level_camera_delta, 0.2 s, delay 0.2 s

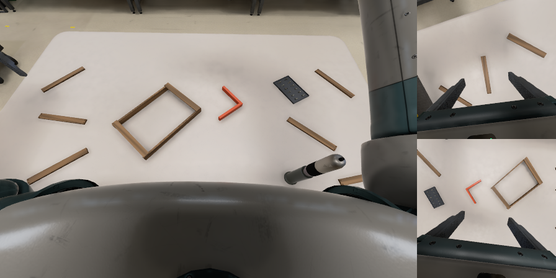R -13 195 501, 0 100 0, -100 0 2, 128. L -678 393 370, 0 100 0, 16 0 99, 128. Base. Camera 569, 0 91 42, 100 0 0

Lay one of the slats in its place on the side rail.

L500518500500500500459
